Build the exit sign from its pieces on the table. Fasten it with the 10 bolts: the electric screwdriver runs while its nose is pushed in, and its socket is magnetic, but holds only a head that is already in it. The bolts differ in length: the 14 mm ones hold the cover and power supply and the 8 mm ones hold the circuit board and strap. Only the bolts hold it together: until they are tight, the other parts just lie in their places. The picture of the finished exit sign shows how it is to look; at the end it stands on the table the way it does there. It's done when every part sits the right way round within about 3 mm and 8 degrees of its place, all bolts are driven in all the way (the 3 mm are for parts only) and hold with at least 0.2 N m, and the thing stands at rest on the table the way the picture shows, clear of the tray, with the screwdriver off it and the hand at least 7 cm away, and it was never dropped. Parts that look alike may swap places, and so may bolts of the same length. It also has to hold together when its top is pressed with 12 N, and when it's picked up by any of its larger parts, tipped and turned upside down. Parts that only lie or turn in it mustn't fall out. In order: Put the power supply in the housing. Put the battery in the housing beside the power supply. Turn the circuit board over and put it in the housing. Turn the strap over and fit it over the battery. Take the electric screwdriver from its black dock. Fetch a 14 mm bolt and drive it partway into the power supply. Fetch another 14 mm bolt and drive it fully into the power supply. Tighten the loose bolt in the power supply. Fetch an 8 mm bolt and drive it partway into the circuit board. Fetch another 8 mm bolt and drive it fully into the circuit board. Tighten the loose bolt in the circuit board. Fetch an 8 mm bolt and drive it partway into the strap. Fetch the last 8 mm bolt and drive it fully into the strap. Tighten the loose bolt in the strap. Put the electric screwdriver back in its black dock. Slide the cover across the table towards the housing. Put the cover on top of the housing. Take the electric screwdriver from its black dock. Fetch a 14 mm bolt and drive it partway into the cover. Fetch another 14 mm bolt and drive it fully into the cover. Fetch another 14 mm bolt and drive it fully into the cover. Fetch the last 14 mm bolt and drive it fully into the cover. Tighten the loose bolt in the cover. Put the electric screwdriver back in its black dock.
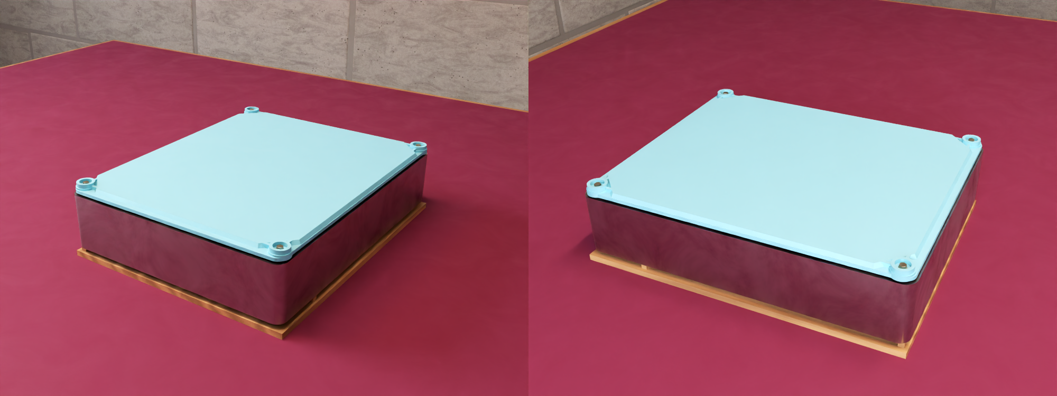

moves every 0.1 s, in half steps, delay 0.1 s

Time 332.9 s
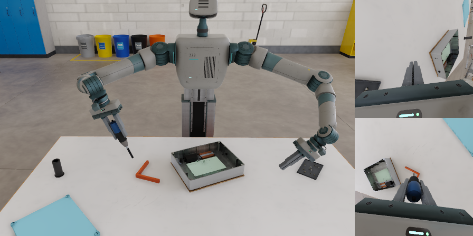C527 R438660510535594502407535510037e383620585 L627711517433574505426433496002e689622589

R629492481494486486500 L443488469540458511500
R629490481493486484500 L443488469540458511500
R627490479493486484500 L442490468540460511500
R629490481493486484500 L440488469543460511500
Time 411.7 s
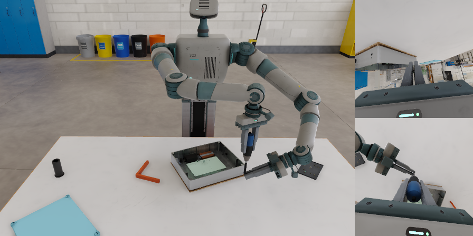C527 R576668493500600500408500460037e499604530 L577703492411546502497500400006e666640565

R500468503
R500460503
R497462503
hold
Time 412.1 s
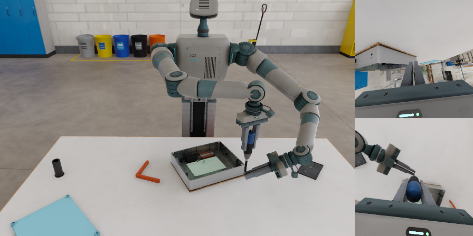C527 R576664493500600500408500460037e499602530 L577703492411546502497500400006e666640565

hold
R497492503
hold
hold
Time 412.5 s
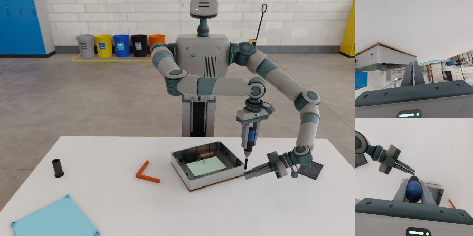C527 R576662493500600500408500460037e499600529 L577703492411546502497500400006e666640565

hold
hold
hold
hold
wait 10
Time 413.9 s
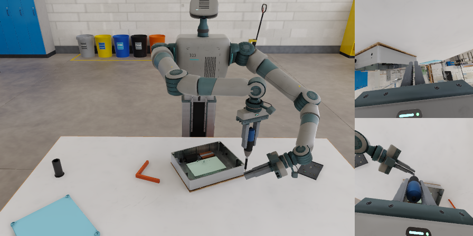C527 R576662493500600500408500460037e499600529 L577703492411546502497500400006e666640565

hold
hold
hold
hold
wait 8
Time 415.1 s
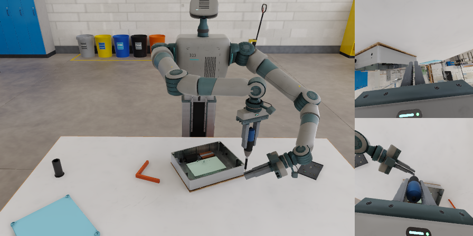C527 R576662493500600500408500460037e499600529 L577703492411546502497500400006e666640565

hold
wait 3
R489496514 L514496503
R475496531 L538496504e506490503
R457498553 L569500509504498490500
